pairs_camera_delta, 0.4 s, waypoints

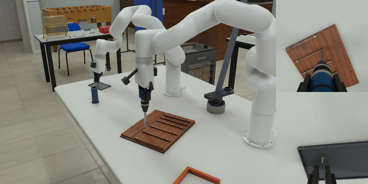R -297 -95 1916, -16 96 23, 66 28 -70, 10. L 30 10 1192, 2 92 39, -48 -33 81, 37. Camera 688, -3 -92 -39

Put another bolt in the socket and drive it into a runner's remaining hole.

R: position x=+0 y=+0 z=+0 | L: position x=-1 y=+6 z=+2 rotation rx=-0.4 ry=-0.2 rz=+0.4 grip=-10
